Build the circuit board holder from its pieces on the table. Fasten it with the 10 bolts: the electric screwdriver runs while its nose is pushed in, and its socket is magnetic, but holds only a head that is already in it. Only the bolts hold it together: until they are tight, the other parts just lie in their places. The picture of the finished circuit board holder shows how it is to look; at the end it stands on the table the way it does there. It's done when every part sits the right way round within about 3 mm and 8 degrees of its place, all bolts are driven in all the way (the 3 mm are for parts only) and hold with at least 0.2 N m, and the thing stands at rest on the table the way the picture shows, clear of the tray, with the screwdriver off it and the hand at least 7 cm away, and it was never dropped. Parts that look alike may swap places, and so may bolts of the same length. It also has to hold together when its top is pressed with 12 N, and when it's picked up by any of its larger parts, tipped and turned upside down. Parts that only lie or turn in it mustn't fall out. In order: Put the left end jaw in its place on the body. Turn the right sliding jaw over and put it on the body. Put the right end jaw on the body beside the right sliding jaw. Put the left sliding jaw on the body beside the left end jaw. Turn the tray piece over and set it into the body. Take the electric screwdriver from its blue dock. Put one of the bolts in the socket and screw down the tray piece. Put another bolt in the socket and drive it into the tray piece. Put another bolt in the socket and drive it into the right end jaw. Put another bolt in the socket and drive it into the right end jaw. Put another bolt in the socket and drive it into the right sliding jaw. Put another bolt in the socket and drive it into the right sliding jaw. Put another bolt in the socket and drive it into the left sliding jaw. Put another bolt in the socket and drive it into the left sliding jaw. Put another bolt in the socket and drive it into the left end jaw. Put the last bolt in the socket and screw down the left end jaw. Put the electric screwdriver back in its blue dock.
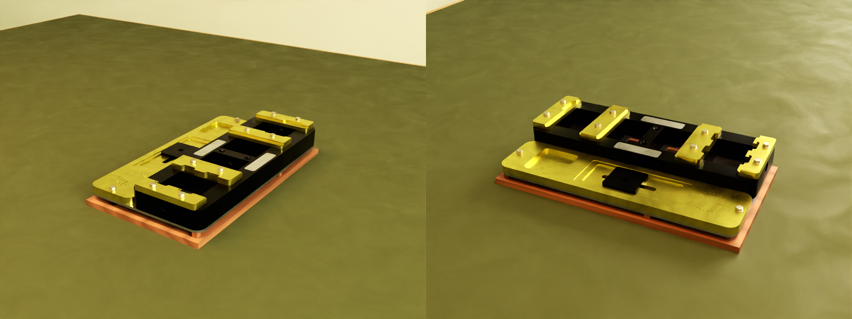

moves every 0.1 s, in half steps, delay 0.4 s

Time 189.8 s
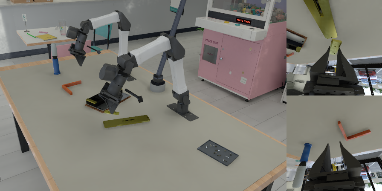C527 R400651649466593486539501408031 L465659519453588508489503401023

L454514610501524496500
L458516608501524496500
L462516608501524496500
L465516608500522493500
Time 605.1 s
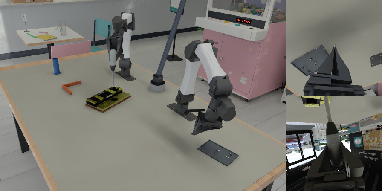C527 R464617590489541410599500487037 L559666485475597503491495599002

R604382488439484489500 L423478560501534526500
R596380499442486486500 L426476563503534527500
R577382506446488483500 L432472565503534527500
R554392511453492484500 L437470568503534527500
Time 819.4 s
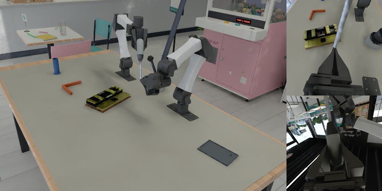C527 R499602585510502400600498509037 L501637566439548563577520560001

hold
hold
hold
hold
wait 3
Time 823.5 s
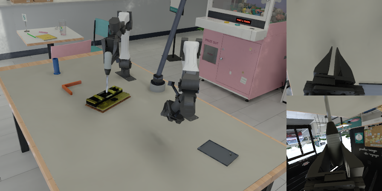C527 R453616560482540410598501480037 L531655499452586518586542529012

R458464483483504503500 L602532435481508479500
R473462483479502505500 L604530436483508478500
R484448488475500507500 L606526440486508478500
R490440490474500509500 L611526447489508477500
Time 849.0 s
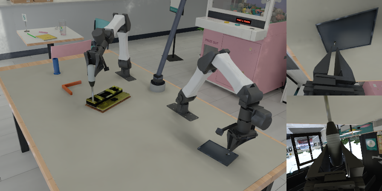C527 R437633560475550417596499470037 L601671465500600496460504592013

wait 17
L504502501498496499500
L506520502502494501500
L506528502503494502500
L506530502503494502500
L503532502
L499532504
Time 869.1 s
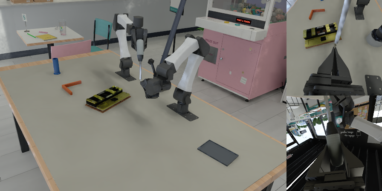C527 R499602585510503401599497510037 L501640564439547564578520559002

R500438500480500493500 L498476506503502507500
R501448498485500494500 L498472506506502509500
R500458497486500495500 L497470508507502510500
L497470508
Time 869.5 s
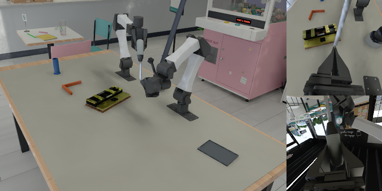C527 R499602585510503401600497510037 L501639565439547564578519559002

R501460498
hold
hold
hold
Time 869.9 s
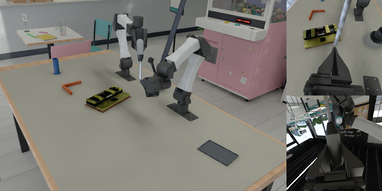C527 R499602585510503401600498510037 L501638565439547564578519560002

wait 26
R500448497483500493500 L498480506505502506500
R501426498477500491500 L499490502502500504500
R503416500473500490500 L499496502500500500514
R500416500 L499496502500500500511
hold
hold
hold
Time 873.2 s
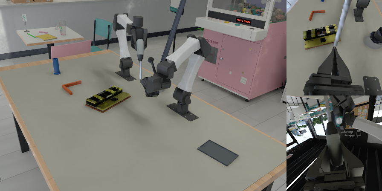C527 R499602585510503401599498510037 L501638565439547564578519560010

hold
hold
hold
hold
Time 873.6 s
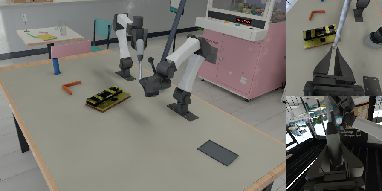C527 R499602585510503401599498510037 L501638565439547564578519560013

hold
hold
hold
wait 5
L502496494
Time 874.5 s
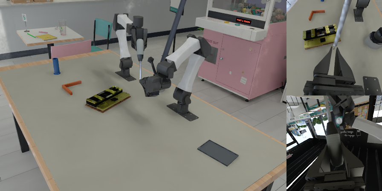C527 R499602585510503401599498510037 L501638565439547564578519560013

L508498481498498499500
L518500464
L529500445496496499500
R493416493 L536504439490500500500
R481418482477504494500 L534510445480508503500
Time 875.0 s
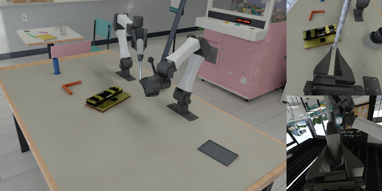C527 R499602585510503401599498510037 L501638565439547564578519560013

R469420471481508496500 L526516460476516503500
R458422463483510496500 L514516473476516503500
R455426460483512496500 L506514485477514501500
R453428462483512496500 L504514488479514502500
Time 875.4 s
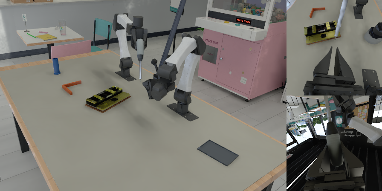C527 R499602584510503401599498510037 L507639556439550562577521560013

R446432459485512497500 L502518487476516503500
R424438448491516499500 L503522482469518502500
R402446441494520498500 L503526475463522503500
R391452440496522499500 L502526470460522504500
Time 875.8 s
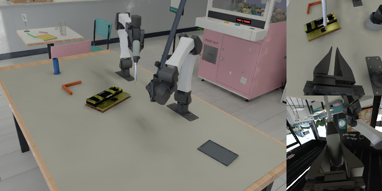C527 R491603578503510401600500503037 L509642551444557559582530549013

R388458447496520499500 L502526467462524502500
R383462454497520498500 L502524467462524502500
R379464460495520497500 L499524463463524501500
R375464465494520498500 L498522462463522501500
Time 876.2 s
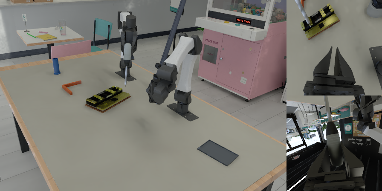C527 R477607570493521403600501493037 L510646548449567554586539533013

R376464471494520498500 L498522457463522501500
R381466477494518498500 L498520454463524501500
R396464480493516500500 L498518452463524501500
R414460483490512500500 L497516449462524498500
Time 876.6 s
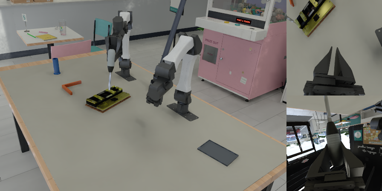C527 R456614565481535408598501480037 L511650543455578545589545511013

R435460481486508502500 L495514448462522498500
R455464480482506504500 L493512444462522498500
R471460482 L493508444462522498500
R482444484474502509500 L493504441462522498500
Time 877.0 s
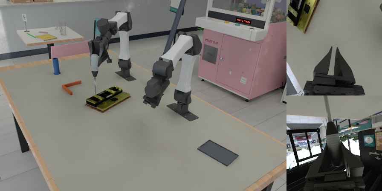C527 R436620564472546416595499469037 L511654535461586532589545489013

R485440487473500510500 L491502437463522496500
L490500434462522495500
R491432489 L491496433462522495500
L491490433462520495500
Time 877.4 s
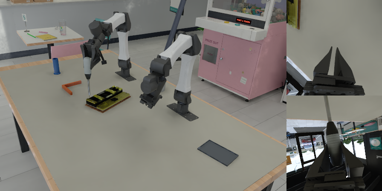C527 R430623565470549418594498465037 L510656526466592516587538467013

L490486431462520495500
L489482433461520492500
L490482439464518492500
L488482447470514494500
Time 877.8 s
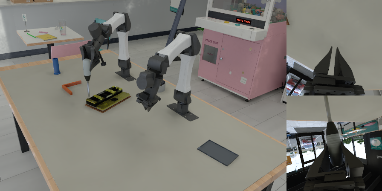C527 R429625565470549418594498465037 L509656515470595499582526449013

L490486456476512495500
L489486463481510496500
L491488471485506497500
L491492481
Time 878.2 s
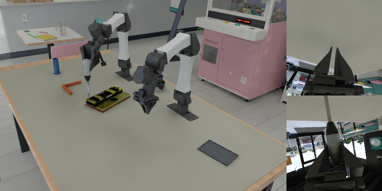C527 R429625565470549418594498465037 L508654504473595481576509436013

hold
hold
hold
hold
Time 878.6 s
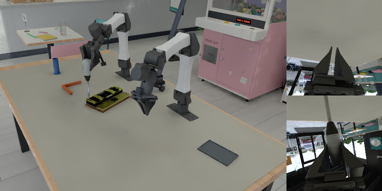C527 R429625565470549418594498465037 L508652499475593473574500432013

hold
hold
hold
hold
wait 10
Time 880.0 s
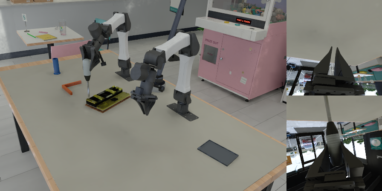C527 R429625565470549418594498465037 L508652499475593473574500432013

hold
hold
hold
hold
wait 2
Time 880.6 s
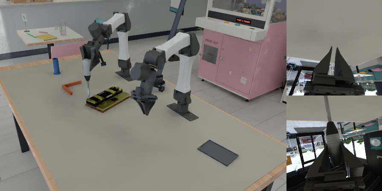C527 R429625565470549418594498465037 L508652499475593473574500432013

hold
hold
hold
hold
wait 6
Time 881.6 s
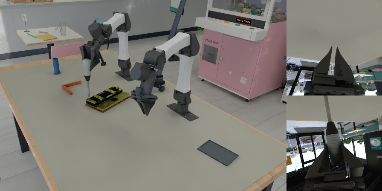C527 R429625565470549418594498465037 L508652499475593473574500432013

hold
R492424484
R490436483479500509500
R489446480481500509500
R488450479483500507500
R486448478
R487450476
R486450478
R486450475
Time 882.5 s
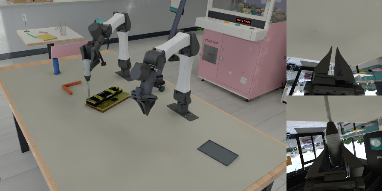C527 R429626565470550419593498465037 L508652499475593473574500432013

hold
R486450475
R486446475480500508500
hold
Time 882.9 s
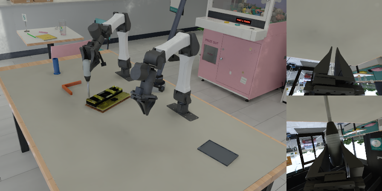C527 R429627565470550419593498464037 L508652499475593473574500432013

R487446474
hold
R486448475
R486450475
R487450474
R487452474
hold
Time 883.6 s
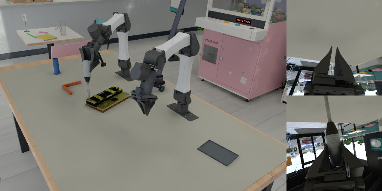C527 R429627565470551419593498464037 L508652499475593473574500432013

hold
R487444476
R489446475
hold
hold
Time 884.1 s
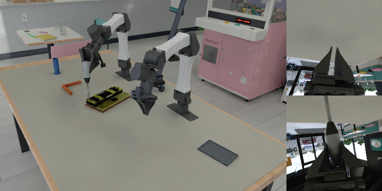C527 R429629564470551419593498464037 L508652499475593472574500432013

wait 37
R493460483484500506500
R497484493492502504500
R502506504499502502500
R506526516507502497500
R511550530516502494500
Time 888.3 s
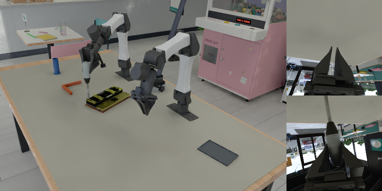C527 R429629564470551419593498464037 L508652499475593472574500432013

R518578544526502491500
R524602556536502487500
R527628568546502484500
R530638572553502481500
